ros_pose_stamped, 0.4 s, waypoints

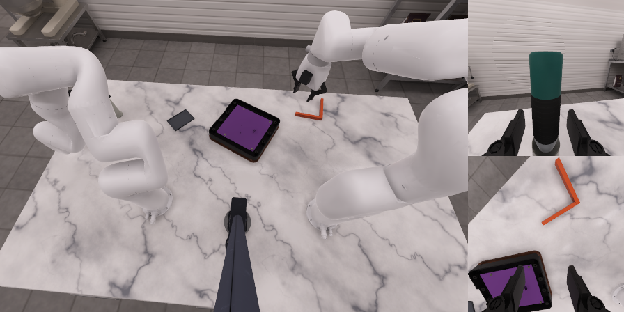R 499 -230 201, 0 0 -100, -65 -76 0, 60. L 462 642 146, 99 -17 0, -17 -99 0, 60. Camera -98 5 787, 44 4 -90, 8 -100 0
right_pose: {position: {x: 0.4990, y: -0.2299, z: 0.2010}, orientation: {x: -0.939, y: 0.344, z: -0.001, w: 0.001}}
right_gripper: {position: 0.0597}
left_pose: {position: {x: 0.4617, y: 0.6425, z: 0.1456}, orientation: {x: 0.704, y: -0.060, z: 0.705, w: 0.062}}
left_gripper: {position: 0.0596}

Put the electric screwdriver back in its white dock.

right_pose: {position: {x: 0.4990, y: -0.2299, z: 0.2011}, orientation: {x: -0.939, y: 0.343, z: -0.001, w: 0.001}}
left_pose: {position: {x: 0.4518, y: 0.6445, z: 0.1452}, orientation: {x: 0.704, y: -0.060, z: 0.705, w: 0.062}}
left_gripper: {position: 0.0598}
